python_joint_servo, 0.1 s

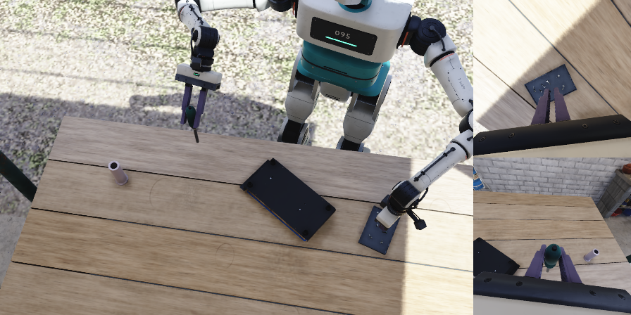R joints 66 69 -44 117 65 -79 37, 556 -334 339, 71 5 -70, 7 -100 0, 31. L joints 77 48 -86 77 83 -83 -83, 534 329 82, 0 0 -100, 92 -38 0, 11. Torso joints 365. Base. Camera 1207 166 1661, -40 -22 -89, -41 91 -4
right.servo_j([1.159, 1.205, -0.764, 2.040, 1.140, -1.387, 0.650])
right.gripper.move(0.031)
left.servo_j([1.345, 0.835, -1.497, 1.345, 1.449, -1.449, -1.453])
left.gripper.move(0.011)
torso.move(0.365)
base.move(0.000, 0.000, 0.000)

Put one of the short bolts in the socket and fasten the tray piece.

right.servo_j([1.155, 1.208, -0.764, 2.044, 1.138, -1.383, 0.653])
right.gripper.move(0.021)
left.servo_j([1.336, 0.824, -1.507, 1.309, 1.447, -1.426, -1.876])
left.gripper.move(0.009)
torso.move(0.366)
